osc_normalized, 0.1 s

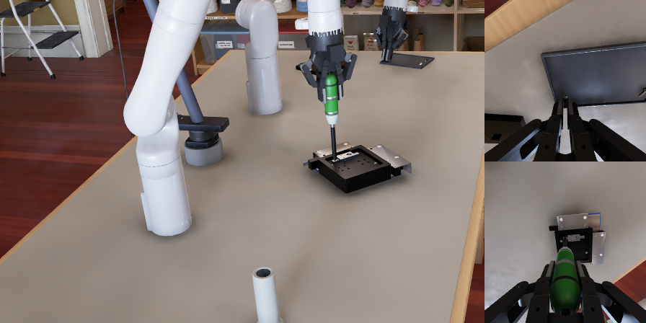R 367 -50 219, 2 -3 -100, 77 64 -1, 31. L 339 740 32, -13 -31 -94, 92 -40 0, 6. Camera 810 -1582 851, -36 82 -44, 93 35 -12

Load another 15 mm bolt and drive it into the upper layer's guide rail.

[0.000, 0.001, -0.004, 0.000, 0.000, 0.000, 0.99, 0.000, 0.000, 0.000, 0.000, 0.000, 0.000, 0.81]
